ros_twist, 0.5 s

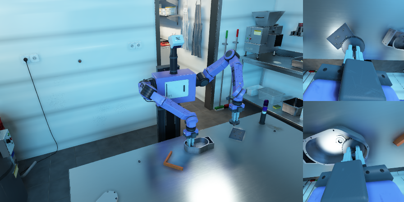R 473 -18 45, 0 0 -100, 17 -99 0, 15. L 450 332 174, 1 -1 -100, 0 -100 1, 11. Base. Camera 1581 -510 964, -88 18 -43, 22 97 -5

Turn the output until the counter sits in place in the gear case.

right_twist: {linear: {x: 0.000, y: -0.002, z: 0.000}, angular: {x: 0.00, y: 0.00, z: 0.56}}
right_gripper: {position: 0.000}
left_twist: {linear: {x: 0.000, y: 0.000, z: 0.000}, angular: {x: 0.00, y: 0.00, z: 0.00}}
left_gripper: {position: 0.000}
cmd_vel: {linear: {x: 0.000, y: 0.000}, angular: {z: 0.000}}
